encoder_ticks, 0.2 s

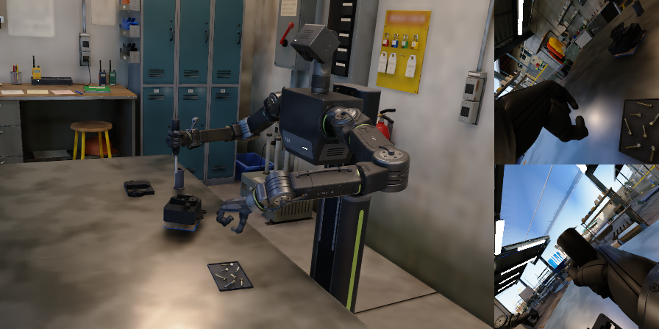R joints -7 59 -1 108 163 -33 -16, 476 -250 282, 8 99 9, 98 -9 15, 0, tips 30 54 86, 16 29 62, 5 28 61, -8 24 59, -17 23 58. L joints 56 76 -66 96 119 -40 -55, 526 324 173, 22 -17 -96, -58 77 -27, 7, tips 14 -24 91, 15 -51 92, 5 -36 63, -8 -34 56, -18 -33 50. Torso joints 711. Base. Camera 1020 1390 699, -43 -86 -28, -90 43 6
1965,2719,2033,3282,3897,1676,1865,0,30,54,86,16,29,62,5,28,61,-8,24,59,-17,23,58,2683,2916,1299,3144,3405,1597,1417,7,14,-24,91,15,-51,92,5,-36,63,-8,-34,56,-18,-33,50,711,0,0,2048

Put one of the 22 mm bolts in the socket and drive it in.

1964,2722,2033,3283,3897,1677,1865,0,28,63,80,17,38,42,4,38,45,-9,36,42,-19,34,39,2677,2852,1295,3089,3404,1503,1314,5,14,-22,90,16,-47,91,5,-36,62,-9,-34,55,-18,-33,50,711,0,0,2048
